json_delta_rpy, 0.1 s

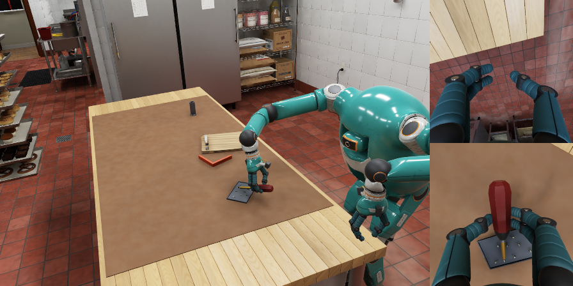R 552 -75 821, -15 21 -97, 87 49 -3, 24, tips 0 -21 145, 12 21 146, -12 21 146. L 411 399 893, 0 0 -100, -96 27 0, 29, tips 0 24 145, 12 -22 146, -12 -23 146. Base. Camera 1092 1040 1669, -26 -85 -45, -94 33 -7

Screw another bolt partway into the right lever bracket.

{"right": {"position": {"x": 0.9, "y": -3.2, "z": -1.5}, "grip": 0.07}}
